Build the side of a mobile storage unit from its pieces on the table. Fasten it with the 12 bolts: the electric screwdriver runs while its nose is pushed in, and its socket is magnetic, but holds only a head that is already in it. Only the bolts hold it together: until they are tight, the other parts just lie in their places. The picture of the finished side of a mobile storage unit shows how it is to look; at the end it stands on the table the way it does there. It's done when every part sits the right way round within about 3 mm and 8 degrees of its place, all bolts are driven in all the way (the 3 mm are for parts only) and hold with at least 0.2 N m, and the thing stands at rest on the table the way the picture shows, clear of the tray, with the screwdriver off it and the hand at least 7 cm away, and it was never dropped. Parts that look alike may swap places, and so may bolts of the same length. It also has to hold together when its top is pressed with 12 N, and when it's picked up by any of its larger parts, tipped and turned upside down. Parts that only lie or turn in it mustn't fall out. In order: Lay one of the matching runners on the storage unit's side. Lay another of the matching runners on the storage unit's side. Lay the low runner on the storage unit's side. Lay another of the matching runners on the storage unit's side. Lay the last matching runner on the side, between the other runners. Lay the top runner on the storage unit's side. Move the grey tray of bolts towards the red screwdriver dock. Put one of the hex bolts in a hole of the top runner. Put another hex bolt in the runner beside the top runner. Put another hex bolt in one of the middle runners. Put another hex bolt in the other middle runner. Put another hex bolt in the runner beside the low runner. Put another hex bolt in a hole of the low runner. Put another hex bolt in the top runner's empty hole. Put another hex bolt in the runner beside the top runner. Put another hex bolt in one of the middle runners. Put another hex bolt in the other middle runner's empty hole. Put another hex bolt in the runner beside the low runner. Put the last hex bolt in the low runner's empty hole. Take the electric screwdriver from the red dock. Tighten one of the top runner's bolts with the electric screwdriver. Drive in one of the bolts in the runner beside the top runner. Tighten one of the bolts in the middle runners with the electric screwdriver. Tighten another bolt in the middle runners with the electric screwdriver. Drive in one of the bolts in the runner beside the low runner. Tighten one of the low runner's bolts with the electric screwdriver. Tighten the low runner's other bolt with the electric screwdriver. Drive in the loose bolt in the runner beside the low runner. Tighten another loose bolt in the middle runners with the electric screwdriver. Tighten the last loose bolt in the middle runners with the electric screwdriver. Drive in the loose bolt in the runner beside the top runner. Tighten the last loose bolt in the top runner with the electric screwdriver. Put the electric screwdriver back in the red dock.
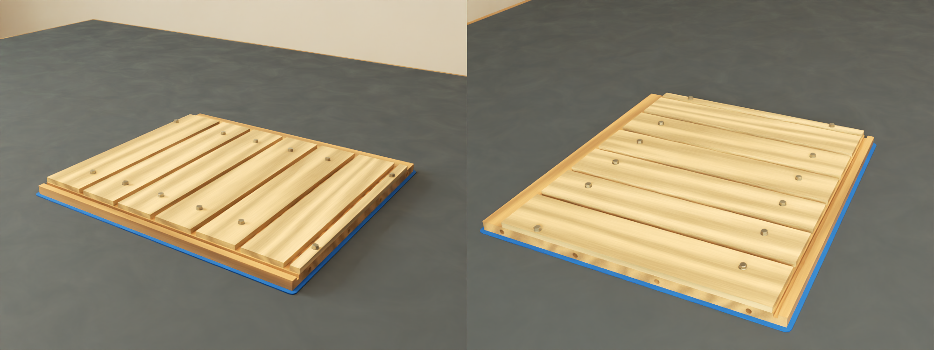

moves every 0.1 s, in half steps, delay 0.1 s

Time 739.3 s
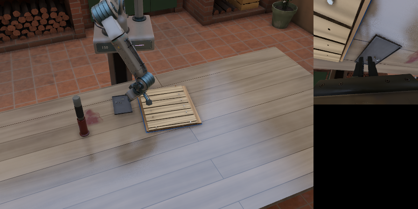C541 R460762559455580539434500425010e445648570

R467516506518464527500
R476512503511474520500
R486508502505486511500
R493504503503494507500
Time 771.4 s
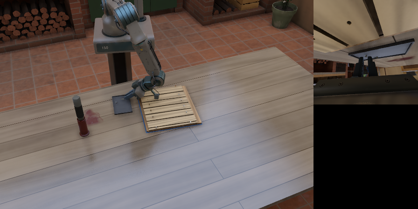C541 R455766570425565512484500401010e464648573

R483506503
R487504501e488502496
R489502502
R492502501
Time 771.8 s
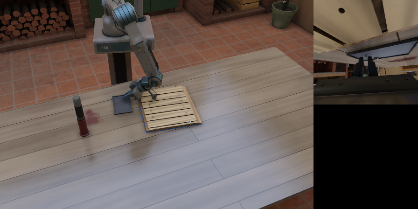C541 R451767571425565512483500401010e462649572

R494504501
R497506500
R497506500
R499506502
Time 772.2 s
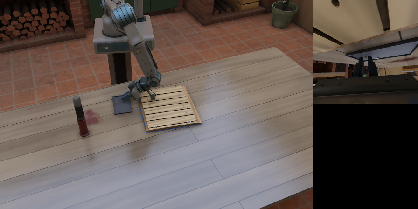C541 R450768571425565512484500401010e462650572

R499504502
R498502499
R498504499498500499496
hold
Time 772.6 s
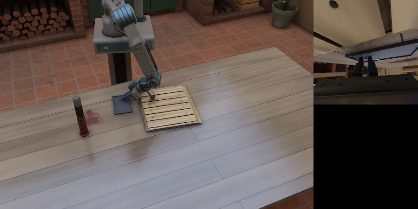C541 R450769571425565512484500401010e462650572

R499504502500500500497
hold
hold
hold
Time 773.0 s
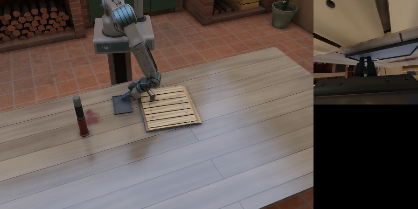C541 R450769571425565512484499401006e462650572

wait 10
R499502502
R499500502
R503492502499502494500
R512478501498506486500
R520468499496510475500
R529464501494516464500
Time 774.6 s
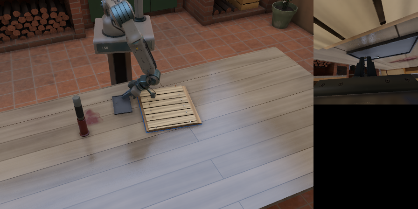C541 R452765571433573513480499402006e457643573

R537466499489520456500
R543472498485522451500e424434518
R547480499484522450500
R547488499483522451500
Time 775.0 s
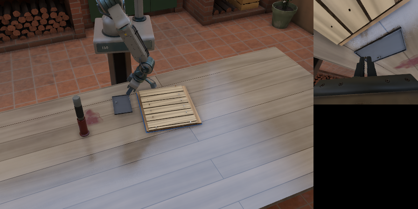C541 R461759571464592513464499407006e443628577

R547496496480522452500
R546502493477522452500
R541504494478520458500
R529504496483514469500e516478516
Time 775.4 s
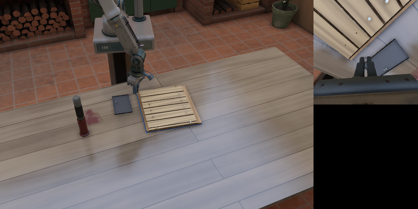C541 R471759570498600500450499414006e438620582

R521502498488510479500
R518502495488508482500e528488509
R516504499490508483500
R515506503490508483500
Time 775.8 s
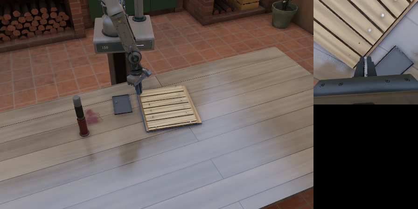C541 R475759570513599491444500417006e441618583

R521506498484512477500
R528504491479514471500
R532506488476516468500
R533512491476516471500
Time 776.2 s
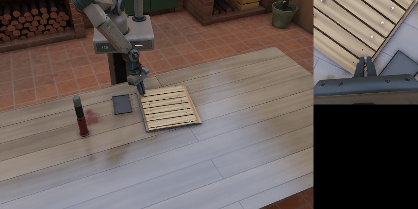C541 R480761569529593477436500423006e412636577

R525514493480512479500
R513514495488506486500
R506512499495502494500
hold
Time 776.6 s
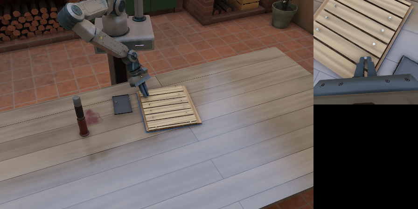C541 R484764568538586466432501427006e400652576

R500502500
hold
hold
hold
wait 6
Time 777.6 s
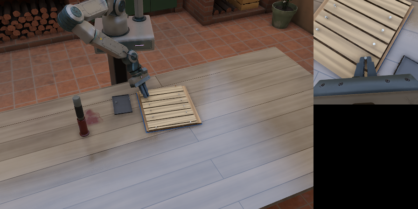C541 R484764568537586466432501427006e400652576

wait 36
R502502501
R502504501
R500504500
R499504502
R499506502
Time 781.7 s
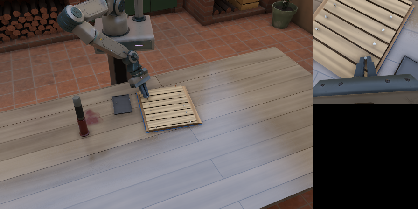C541 R484765568537586466432501427006e400654576

hold
R500504500
hold
R498502499
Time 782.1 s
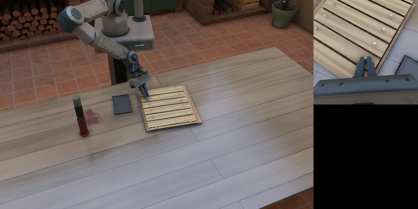C541 R484766568537586466432501427006e400655575

R498502499
R500502500
hold
R502504501
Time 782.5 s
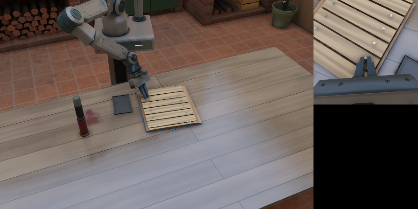C541 R484766568538586466432501427006e400655575

hold
R500504500
hold
hold
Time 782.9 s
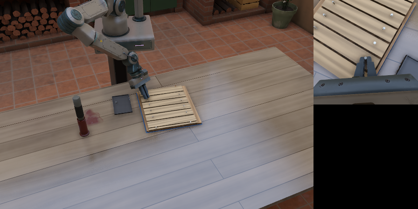C541 R484767568537586466432501427006e400656575

hold
hold
hold
hold
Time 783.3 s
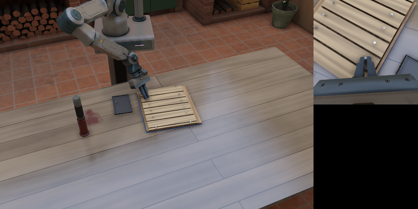C541 R484767568537586466432501427006e400656575

hold
hold
hold
hold
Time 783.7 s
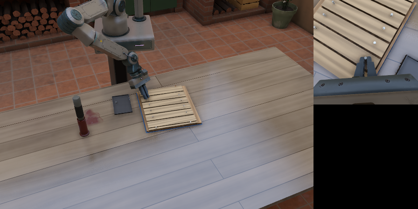C541 R484767568537586466432501427006e400656575

hold
R500502500500500500515
R500502500500500500504
hold
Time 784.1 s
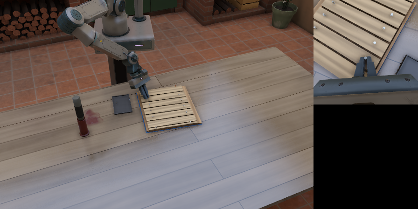C541 R484767568538586466432501427020e400656575

R500500500
Re506494499
hold
hold
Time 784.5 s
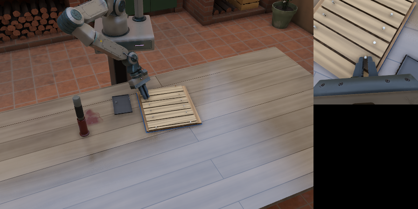C541 R484767568537586466432501427010e401655575

hold
hold
hold
hold
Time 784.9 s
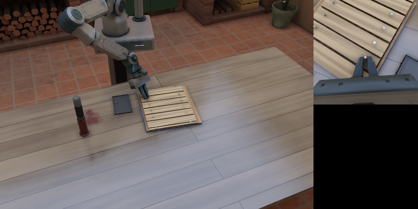C541 R484767568537586466432501427010e401655575

hold
hold
hold
hold
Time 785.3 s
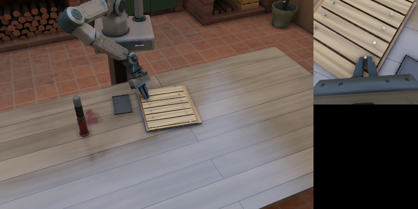C541 R484767568537586466432501427010e401655575

hold
hold
hold
hold
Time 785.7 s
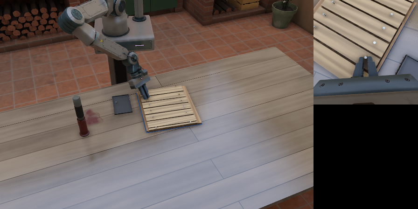C541 R484767568537586466432501427010e401655575

hold
hold
hold
hold
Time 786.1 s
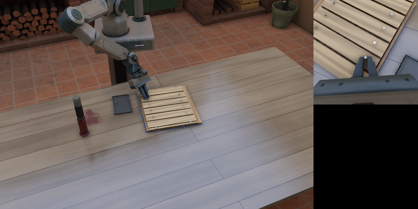C541 R484767568537586466432501427010e401655575

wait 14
R498496499
R497492498502502501500
R492484497505504506500
R483480496512504514500
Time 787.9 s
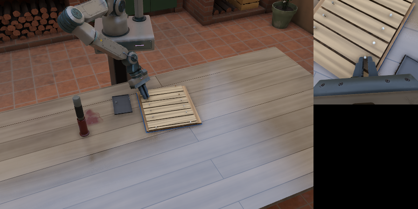C541 R483765568536587466431501428010e402651575

R469480493521508522500
R461482490528512527500
R467486492524510524500e620392520
R473492493521508519500
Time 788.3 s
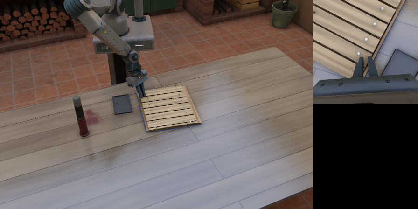C541 R477761566520596479427500432010e421629578

R476494493519508518500
R475494490517510517500e567466515
R472494488521510519500e503502500
R461496493530512523500
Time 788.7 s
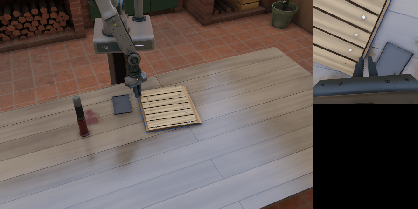C541 R471760564506599491422499437010e433622581

R455498495536514525500
R453500494539514527500
R452502491542514527500
R449502489544516528500
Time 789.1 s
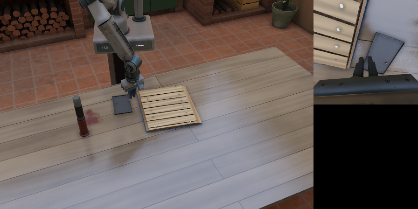C541 R461759562487597519416499445010e425633576

R448504488547516528500
R451508490546516525500
R455514491544514524500
R460522491538512522500e513596475
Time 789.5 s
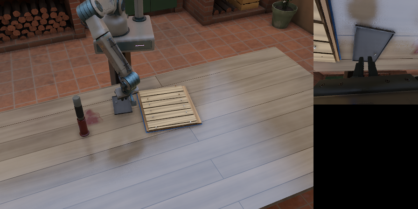C541 R451761560474581552410500456010e426650569

R469526493532510517500
R478522497520506509500
R488512499509502504500
R496504499503500502500
